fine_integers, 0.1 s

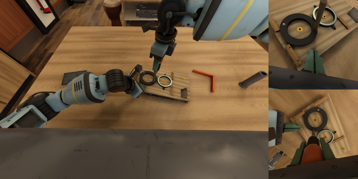R 515 -100 183, 0 -1 -100, 86 -51 1, 37. L 470 -44 49, 32 -56 -76, -86 -51 0, 2. Base. Camera 195 1 496, 51 1 -86, 1 -100 0
51462,-10046,18259,27165,15552,-78,3683,47028,-4373,4884,23116,-13218,8462,182,0,0,0

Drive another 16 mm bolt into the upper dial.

51356,-10176,17760,27313,15644,186,0,47061,-4331,4586,23191,-13217,8379,0,13,11,3
